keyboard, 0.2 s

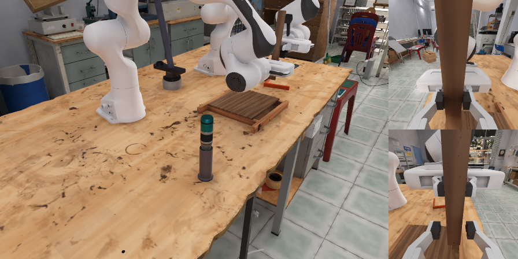R 296 318 1068, 59 0 81, 81 0 -59, 38. L 317 269 1094, -59 0 -80, -80 -1 59, 26. Camera 560, 0 50 87, 100 0 0

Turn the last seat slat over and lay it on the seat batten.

R> d5 r1 w6 L> x4
